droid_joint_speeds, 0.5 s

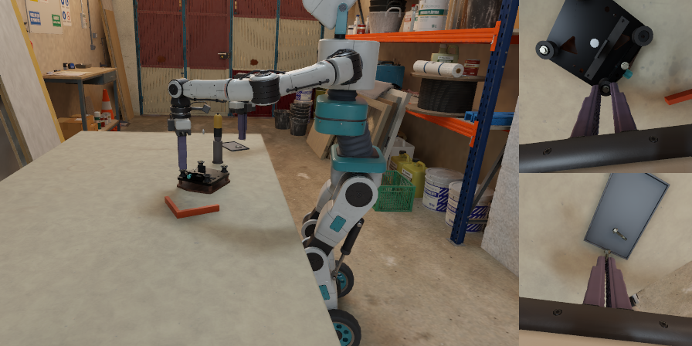R joints 62 37 -69 97 70 -95 -93, 466 -174 67, -2 2 -100, -53 -85 -1, 4. L joints 75 42 -79 64 -100 86 -133, 573 342 81, 0 -1 -100, -44 90 -1, 17. Torso joints 358. Base. Camera 131 1553 491, 13 -94 -32, -99 -15 4

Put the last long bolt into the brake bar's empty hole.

[0.03, -0.13, -0.14, 0.43, -0.16, 0.29, -0.61, 1.00, 0.03, 0.01, 0.01, 0.01, 0.01, 0.03, 0.00, 0.87, -0.002, 0.000, 0.000, 0.000]
